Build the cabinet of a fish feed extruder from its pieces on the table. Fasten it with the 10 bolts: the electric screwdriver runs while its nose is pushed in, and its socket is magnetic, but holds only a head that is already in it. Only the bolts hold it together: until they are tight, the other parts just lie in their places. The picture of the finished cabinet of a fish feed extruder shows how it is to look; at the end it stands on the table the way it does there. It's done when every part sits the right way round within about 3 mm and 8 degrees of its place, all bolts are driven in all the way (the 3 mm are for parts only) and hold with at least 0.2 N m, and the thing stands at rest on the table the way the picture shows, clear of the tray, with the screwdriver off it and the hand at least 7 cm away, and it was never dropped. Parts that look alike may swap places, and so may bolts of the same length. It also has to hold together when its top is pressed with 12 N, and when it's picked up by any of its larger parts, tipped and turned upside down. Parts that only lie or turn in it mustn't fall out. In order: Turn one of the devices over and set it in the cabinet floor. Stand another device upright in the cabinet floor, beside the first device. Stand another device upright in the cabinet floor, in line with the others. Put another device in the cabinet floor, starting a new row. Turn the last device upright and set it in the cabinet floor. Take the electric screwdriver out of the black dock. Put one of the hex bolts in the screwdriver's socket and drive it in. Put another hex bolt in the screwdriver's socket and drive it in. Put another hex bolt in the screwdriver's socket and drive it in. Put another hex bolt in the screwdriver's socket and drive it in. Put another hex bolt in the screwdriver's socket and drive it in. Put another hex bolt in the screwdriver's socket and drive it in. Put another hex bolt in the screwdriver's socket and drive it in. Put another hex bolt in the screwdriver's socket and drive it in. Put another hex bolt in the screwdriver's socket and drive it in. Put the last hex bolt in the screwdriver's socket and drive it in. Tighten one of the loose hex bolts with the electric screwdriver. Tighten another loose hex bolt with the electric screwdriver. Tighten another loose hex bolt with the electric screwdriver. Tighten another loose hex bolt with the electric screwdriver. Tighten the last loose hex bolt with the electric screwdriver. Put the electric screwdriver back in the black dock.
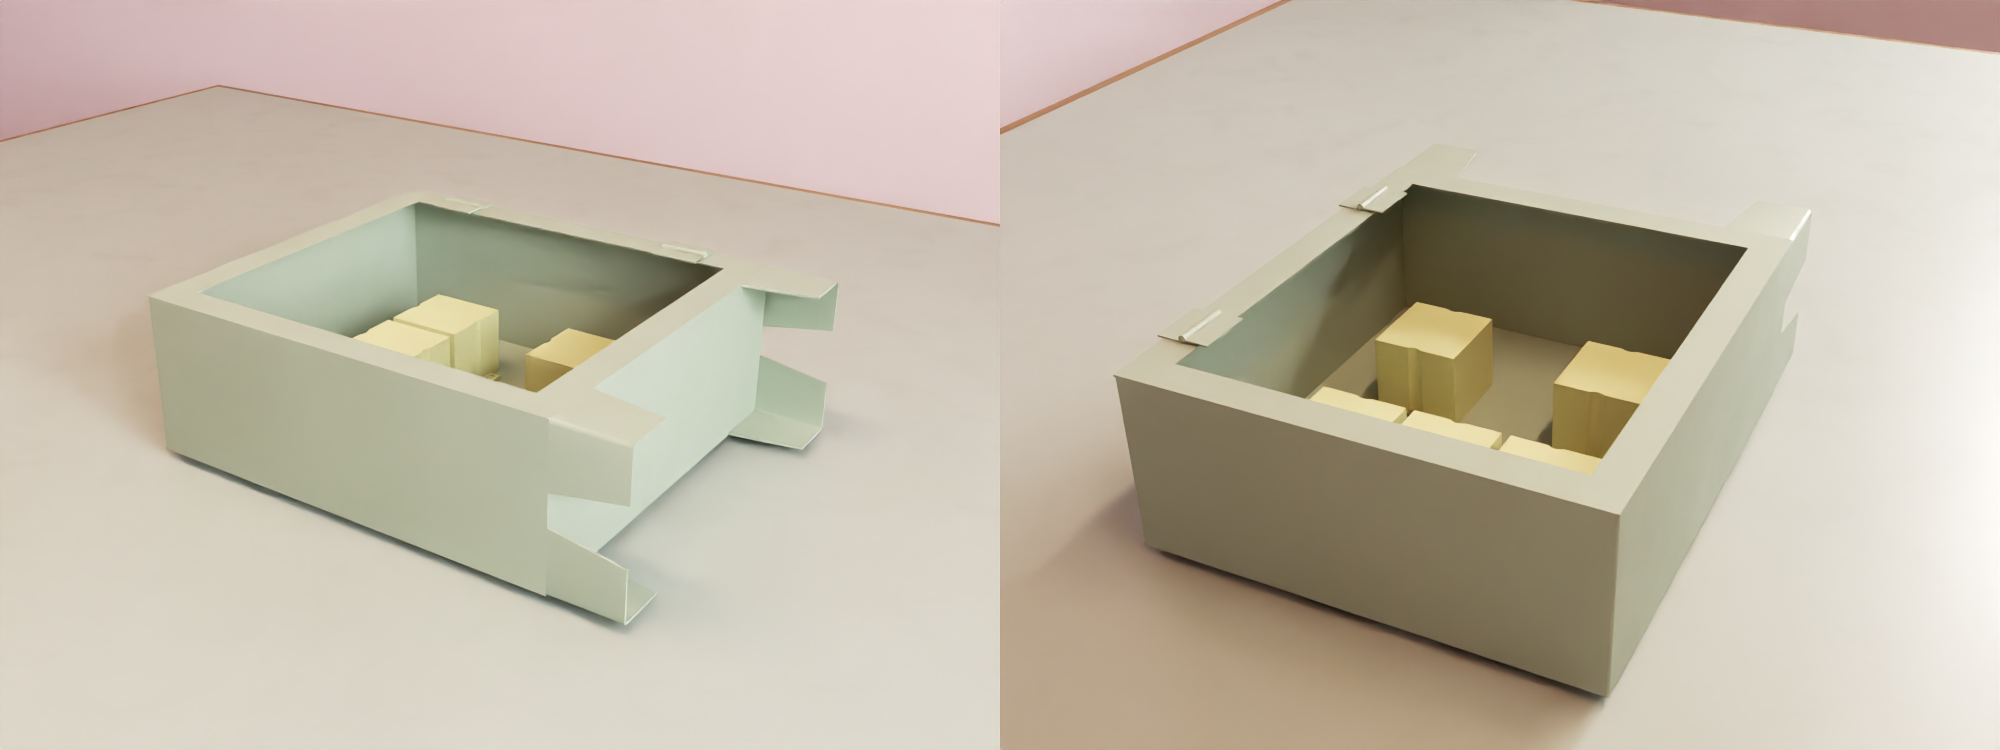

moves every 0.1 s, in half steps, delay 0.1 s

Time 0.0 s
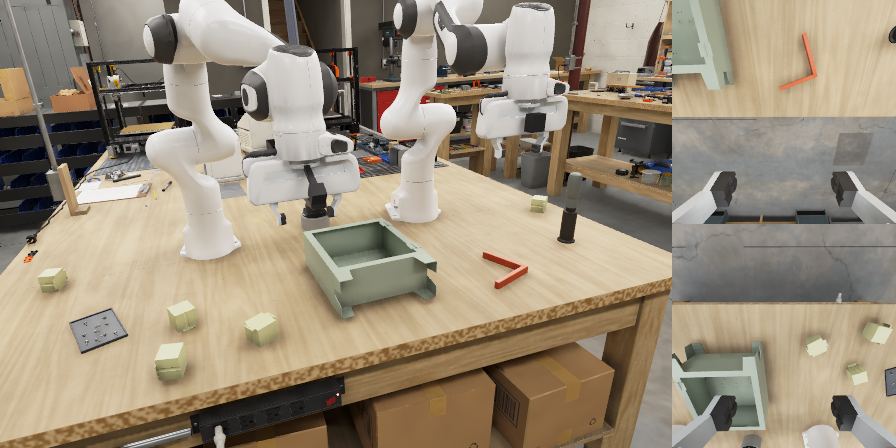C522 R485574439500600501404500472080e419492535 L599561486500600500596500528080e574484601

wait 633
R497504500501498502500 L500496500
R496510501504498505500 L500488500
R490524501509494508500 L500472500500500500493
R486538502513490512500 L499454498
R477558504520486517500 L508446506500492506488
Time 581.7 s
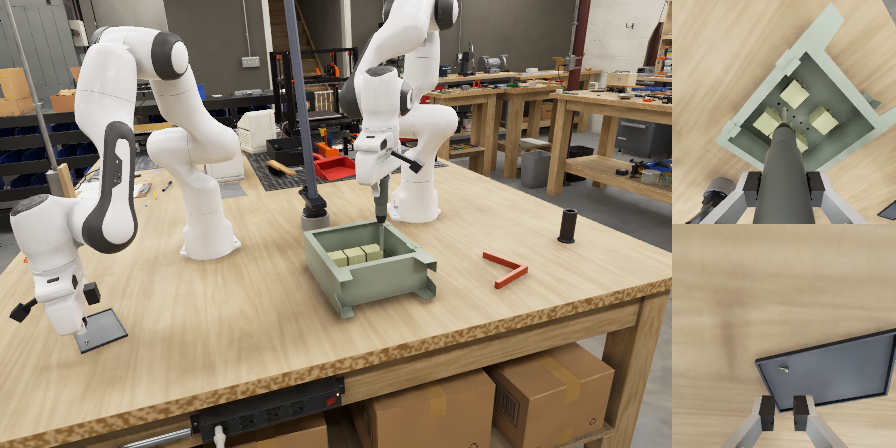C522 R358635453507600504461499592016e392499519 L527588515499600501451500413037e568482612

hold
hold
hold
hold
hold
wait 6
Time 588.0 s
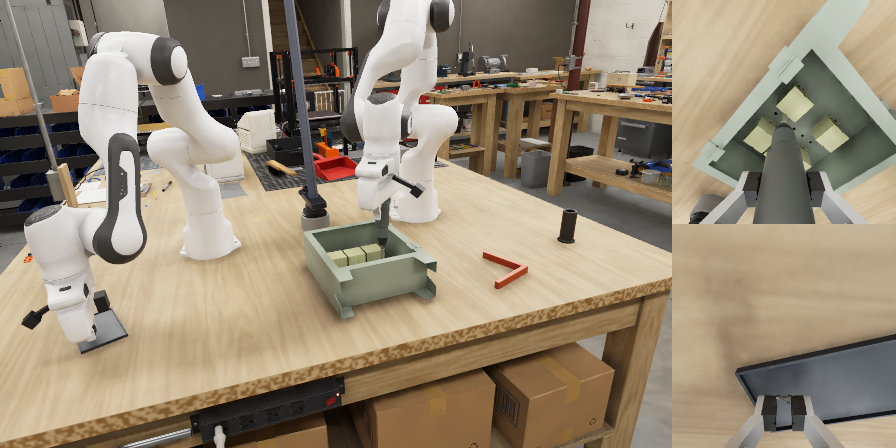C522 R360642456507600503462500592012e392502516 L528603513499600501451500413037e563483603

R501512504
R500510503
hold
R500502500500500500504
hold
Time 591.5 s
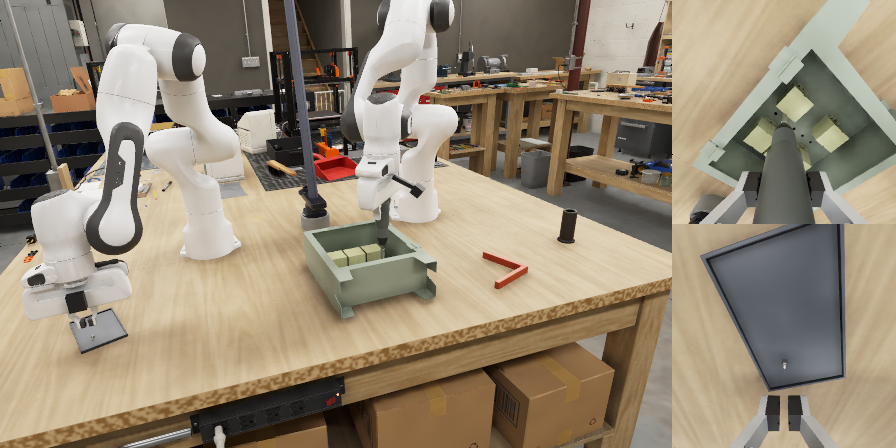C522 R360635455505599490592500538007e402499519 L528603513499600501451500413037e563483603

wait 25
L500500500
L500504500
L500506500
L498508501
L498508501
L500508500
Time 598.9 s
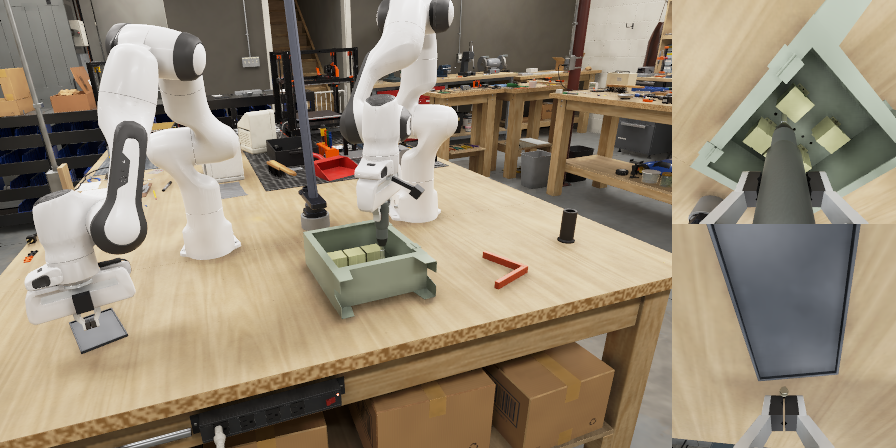C522 R364634452507599490583500556002e402499519 L527604513500600501451501413037e562484602

R544494481494432500500
R544496481494432500500
R544496481492432499500
R544494484492432499500
R543494489492432499500
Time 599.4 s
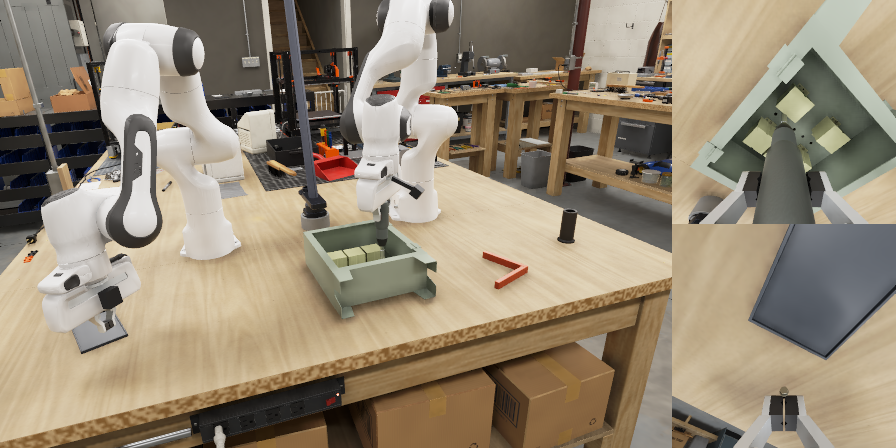C522 R376633447513599490533505594002e401498521 L527604513500600501451501413037e562484602

R547496494490432501500
R551496496489432499500
R551496496489434499500
R550496497489434499500 L498496501
R551496498487432500500 L500488500
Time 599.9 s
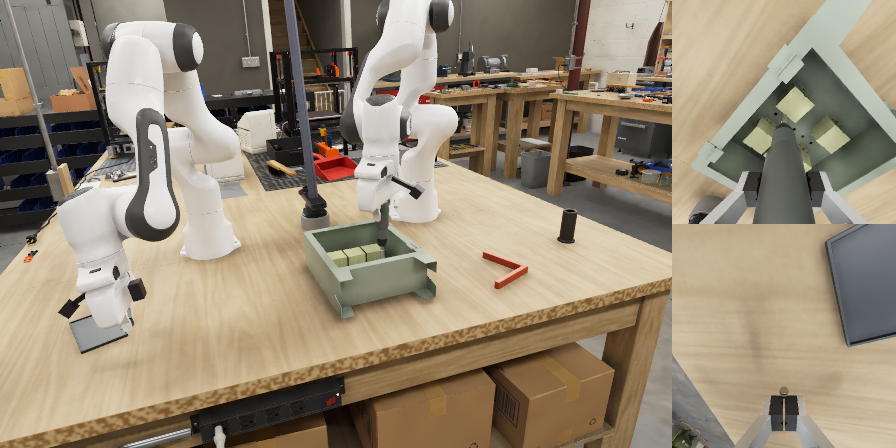C522 R389632445519598491470515594002e399496522 L527604513500600501451501413037e562484602

R553494497484432500500 L500472500
R551494496484432500500 L500450497
R551494498484434500500 L502432499
R552494500483434499500 L502414499
R552494503483434499500 L499402498e533492545
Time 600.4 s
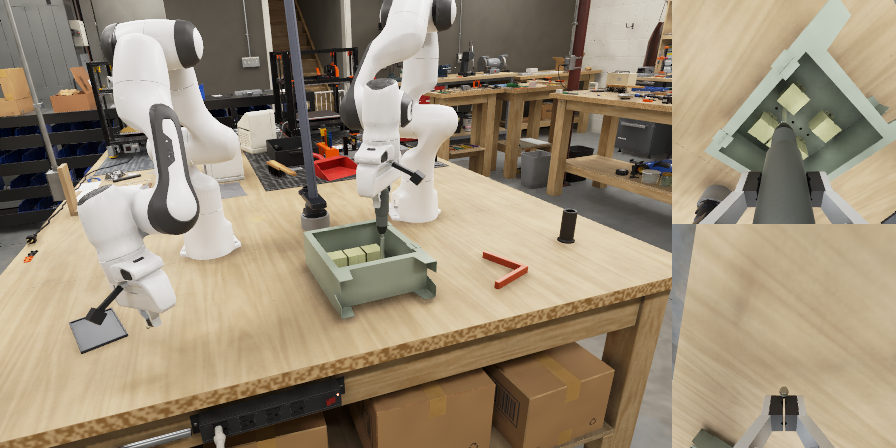C522 R403630445524597491421525555002e399495524 L527592513499600501451500413037e565482607

R554494504482434500500 L495398497
R554494504482434500500 L483412483502500506500
R553494507482434500500 L464442455503500516500
R550494510479434500500 L449476431507500523500
R550494513479434500500 L440502417508500528500
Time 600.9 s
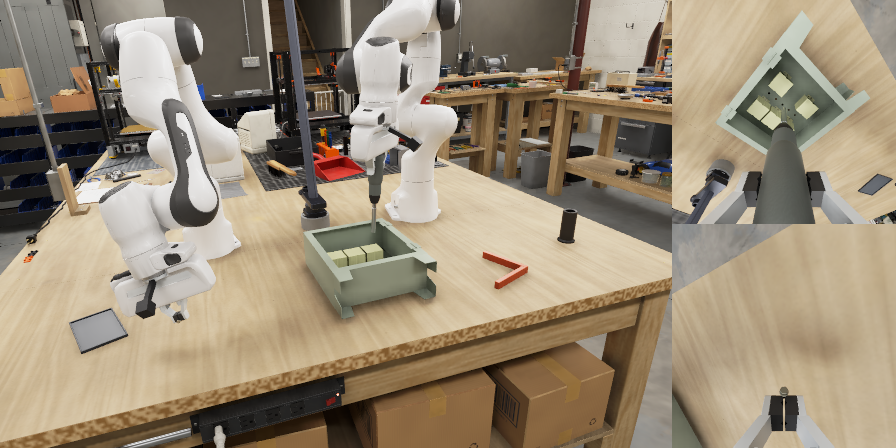C522 R417628446530595491405530493002e399495525 L522572507492600502451498413037e569481613

R547496515479434500500 L435516414507500530500
R542496522477436501500 L435522414506498532500
R539496527476436499500 L435520414505498530500
R542494530476436499500 L436520418505498530500
R542494530476436499500 L434520419506500532500
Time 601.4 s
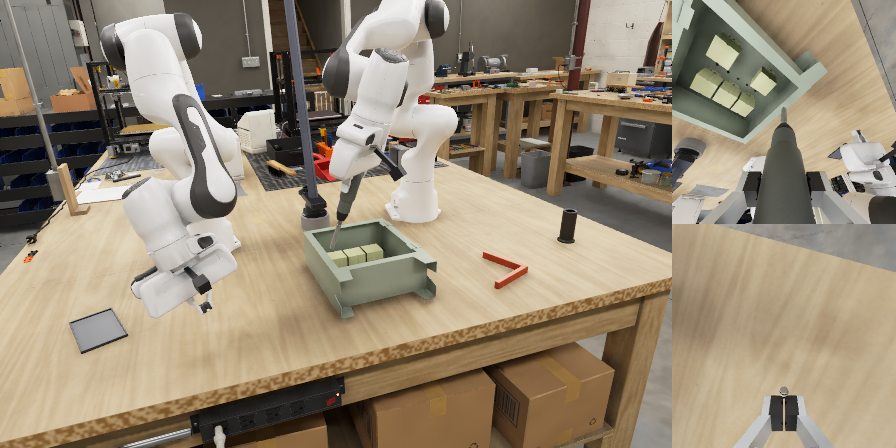C522 R428627452536593490428521434002e398493527 L505576485467594509453492412037e556488591

R540494532474438501500 L434520419506500532500
R533496530477446501500 L433522418507498530500
R529496522482456500500 L434522417507498530500
R523496515486466499500 L436524418506498532500
R516498510492478499500 L435524421505498530500
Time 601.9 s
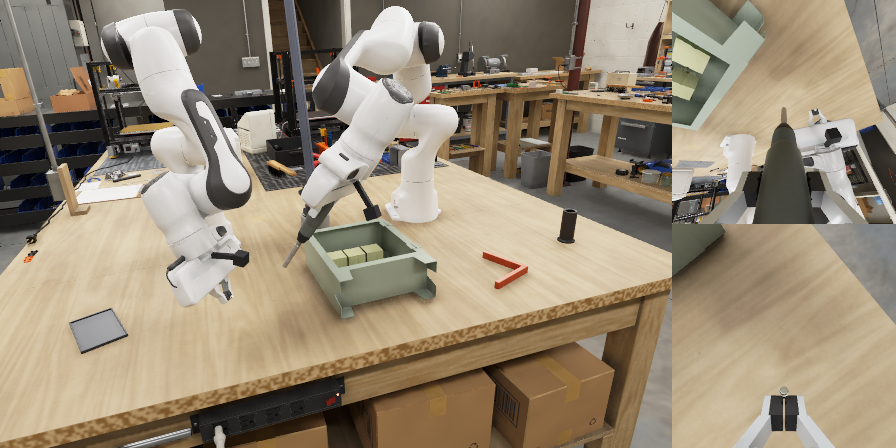C522 R438626459540591489468503405002e397492529 L488582464443581515456486411037e548504569

R508500506496488498500 L441528434505498525500
L448530457504498517500
R500500500 L461528478
L474522494500498506500
L487514500
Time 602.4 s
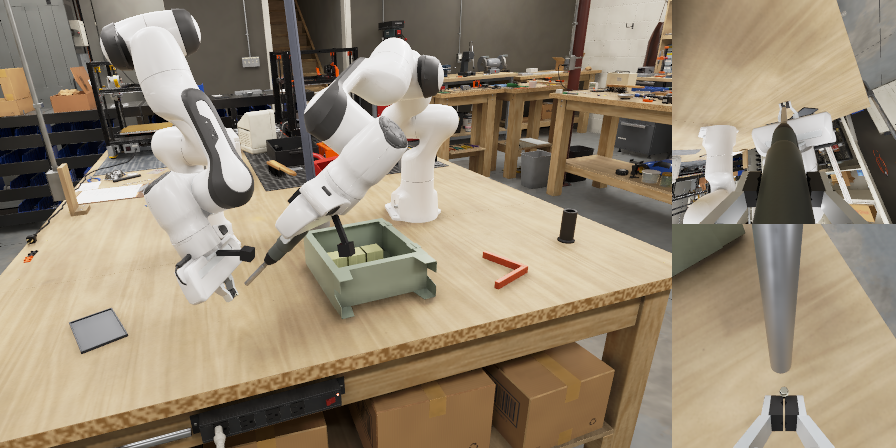C522 R439626460542590490476500403002e397492529 L475589452432571517459483410037e545523554

R500500500 L496506501
hold
hold
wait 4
R500500500498498501500
hold
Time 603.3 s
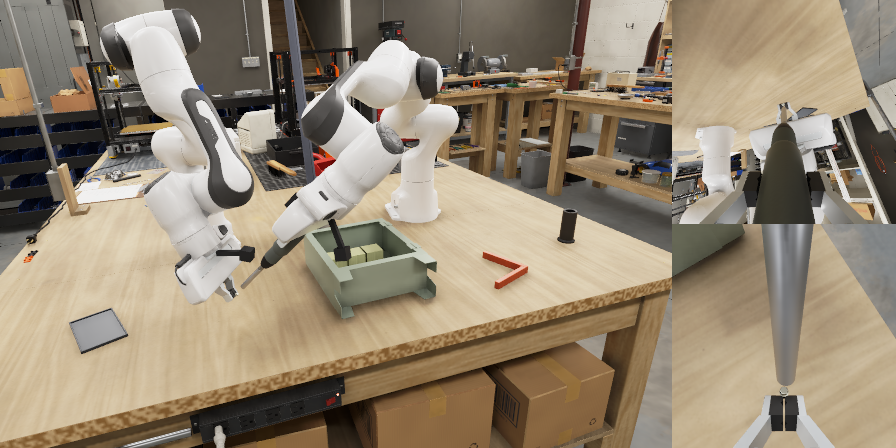C522 R439626460542590490476500403002e397492529 L473590452431570517460482410037e544524554

R500500500500500500500
hold
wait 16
L497502500
L493508501498502501500
L487516503
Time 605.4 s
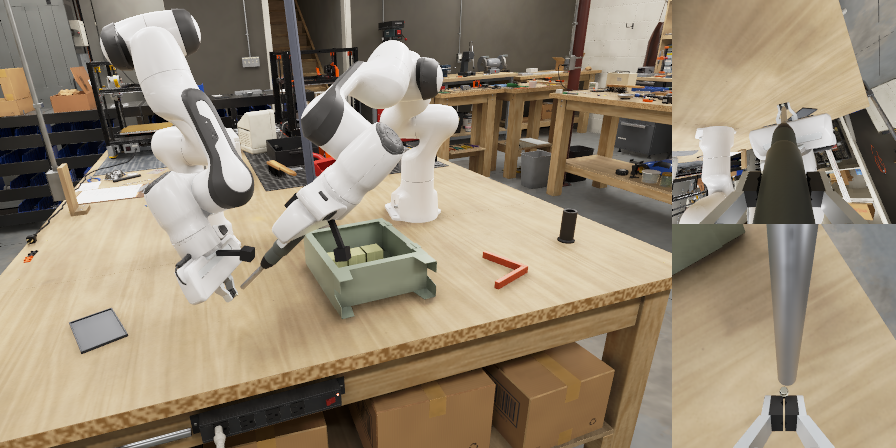C522 R439626460541590490477500403002e397492529 L473591452431570517459482410037e544524554

L483520504498502501500e484510500
L485516504
R500498500 L493510504
L497500500
R500498500
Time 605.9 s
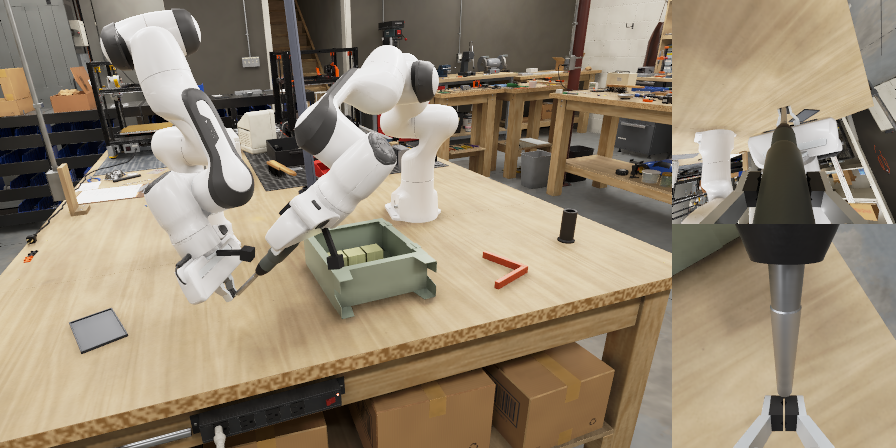C522 R439625460541590490477500403002e397492529 L470595453431570517458481411037e542526554

hold
L502500499498500501500
hold
L503500500
L500500503
L496498501
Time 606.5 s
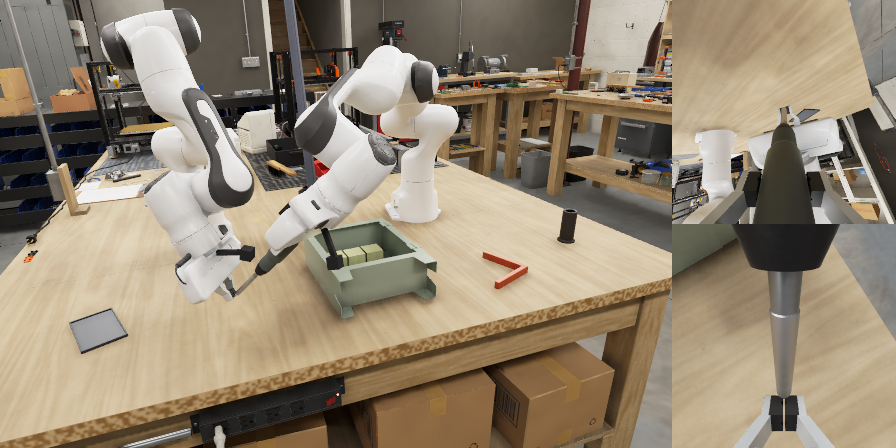C522 R439625460541591490476500403002e397492530 L470595453431570517458480411037e542526554

L495498497
L496500495
L500504497
L501504502
L501502504
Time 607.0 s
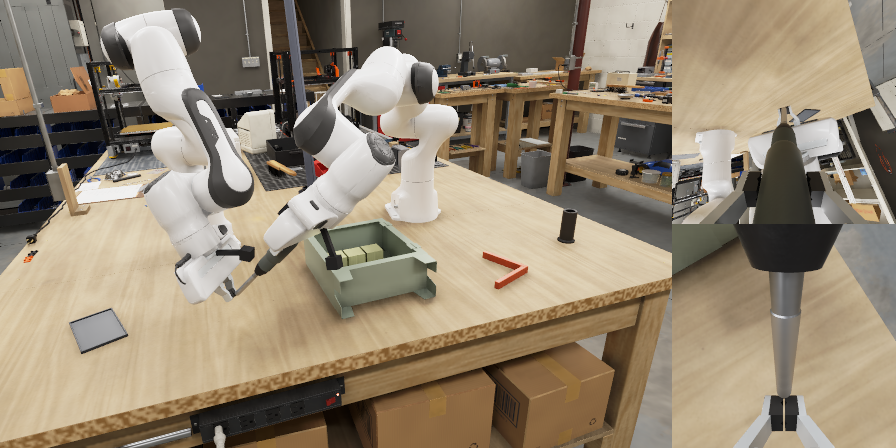C522 R439625460541591490476500403002e397492529 L470595453431570518458481412037e542527553

L495498504
hold
L496500498
L497502497506494500500
L499504498514486498500
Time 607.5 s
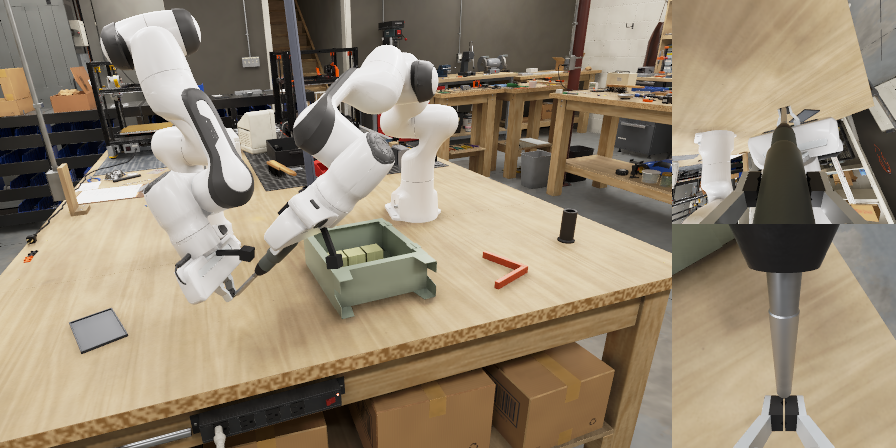C522 R439625460541591490476500403002e397492529 L470595453431571517458481411037e542526554

L497502503520478496500
L497500503522476495500
L497500503520476496500
L497500500520480496500
L497500500515484496500
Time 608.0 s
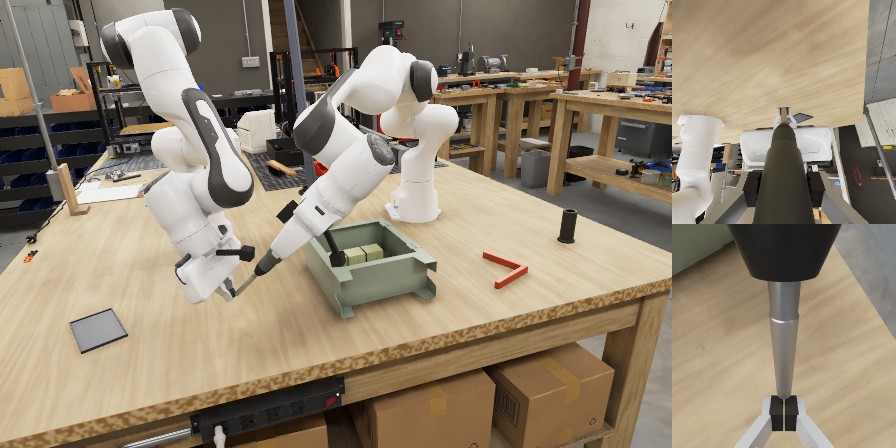C522 R439625460541590490477500403001e397492530 L469595453431570517474498403037e541526554

L497500500
hold
hold
hold
hold
hold
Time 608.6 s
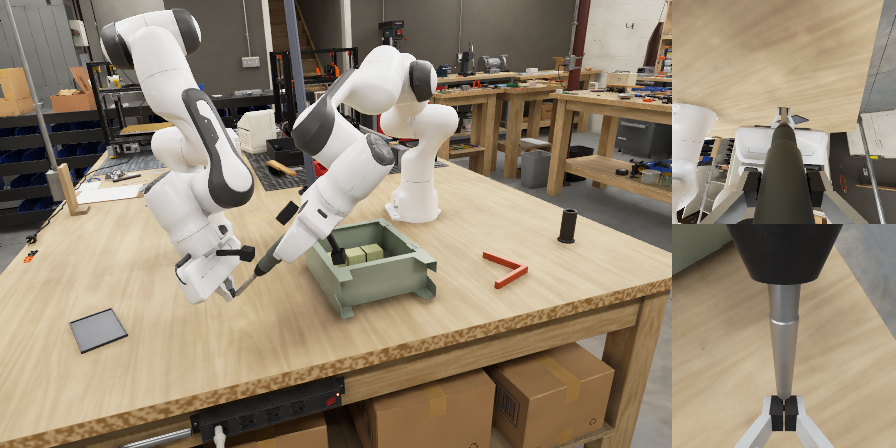C522 R439625460541591490476500403001e397492529 L469595453431571517481505402037e541526554

hold
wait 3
R500500500500500500514
R500500500500500500508
R500500500
L500496500501500502500
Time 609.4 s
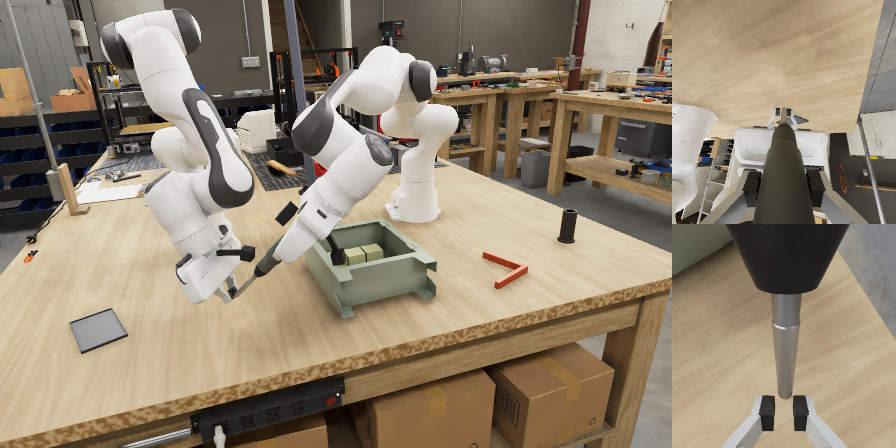C522 R439625460541591490477500403015e397492529 L469596453431571516481504402037e541526554

L502496499
hold
L503496500
L507492499
L514484498
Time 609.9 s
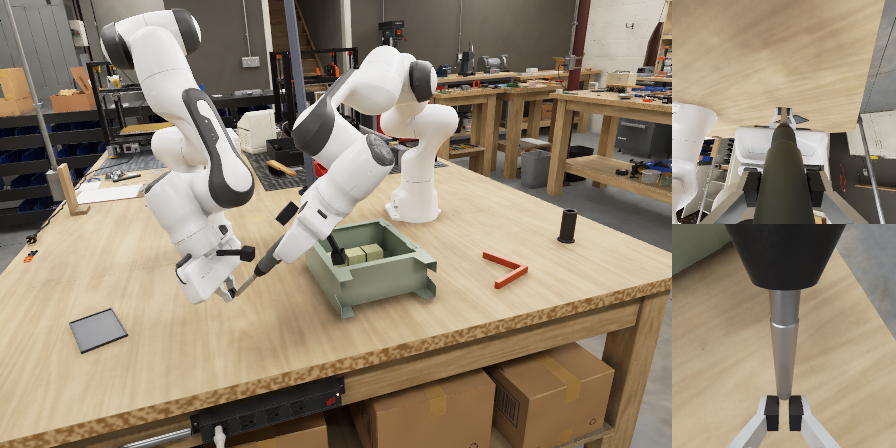C522 R439625460541591490477500403008e397492529 L469595453431570517481505402037e541526554

L527476501499500498500
L539464509498500494500
L548454522497500487500
R500496500500500500504 L551446535497500481500
R500488497 L556440544495500478500
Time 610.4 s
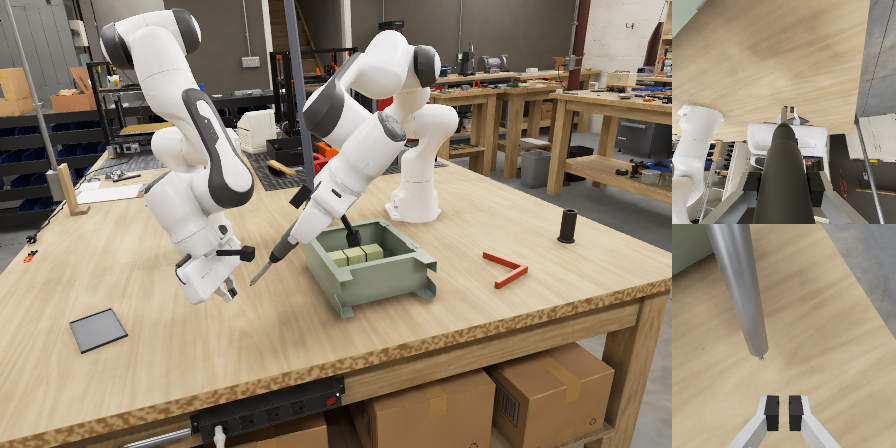C522 R439625460541590490477500403008e397492529 L478587456435575515482504402037e544518558

R497476497500500500514 L561438550495502475500
R490460501 L568442552495502473500
R475444505500500500511 L571450553495500473500
R457432508 L575456554495500473500
R442426510500500500511 L576462559494502471500
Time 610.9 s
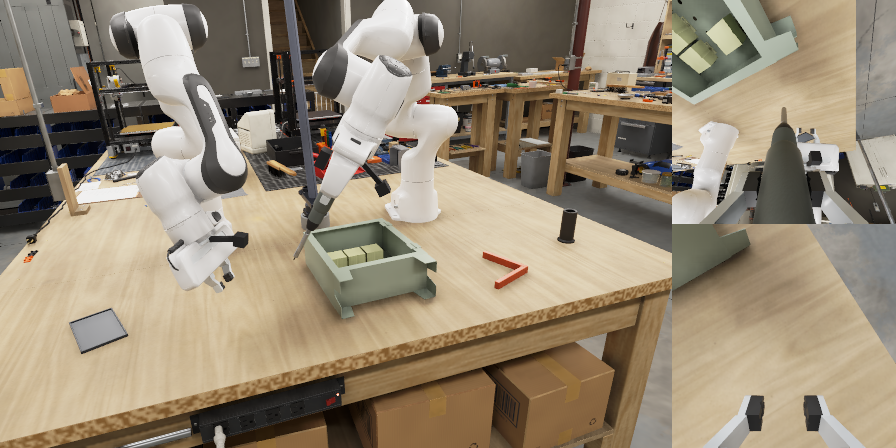C522 R436616461542590490477500403033e399487538 L496573469454588510483503401037e549499575

R437422512 L580470563494502471500
R434420512501500502510 L581478565494500471500
R437422512 L583486566495500470500
R442430510500500500506 L578492567494502468500
R450442506 L576500564494500468500
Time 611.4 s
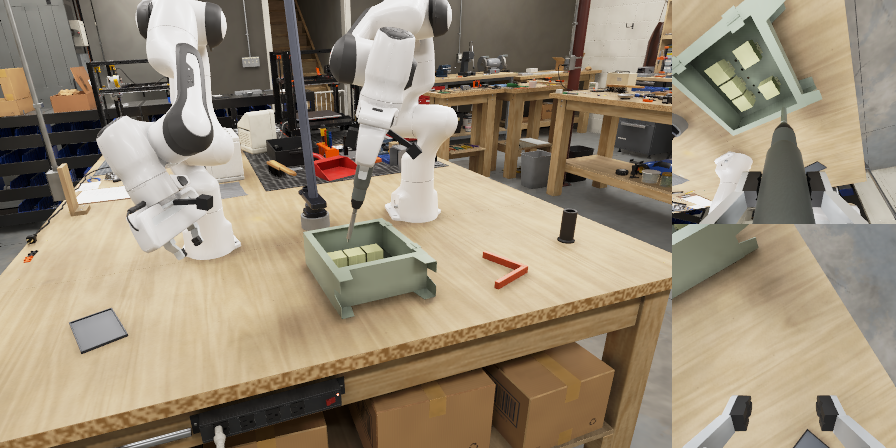C522 R419595464541591490476500403060e406482562 L516567486478597505483501401037e559487594

R461456504 L569512560494500471500
R474468501 L559530547496500477500
R486480502 L544546533499500483500
L526562518499500490500
R500498500500500500505 L508568506
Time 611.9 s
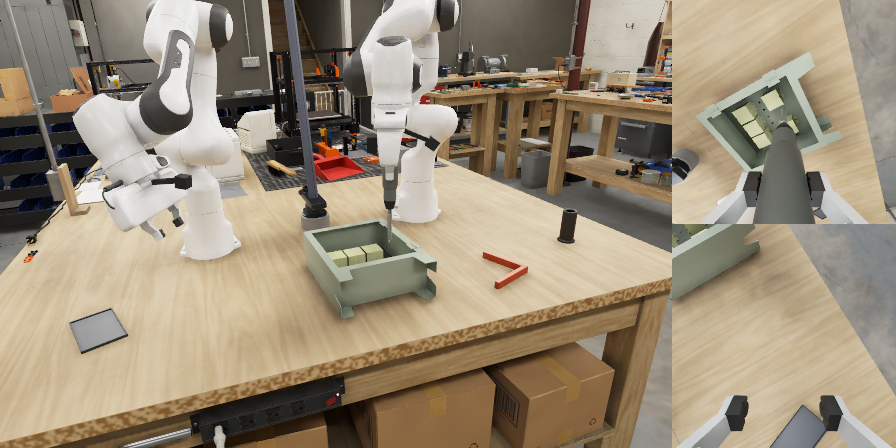C522 R412586465541590490476500403060e409482571 L532574499498600500483500401037e567482606

L501564502
R500500500500500500497 L502548499
L502532499
L500518500
hold
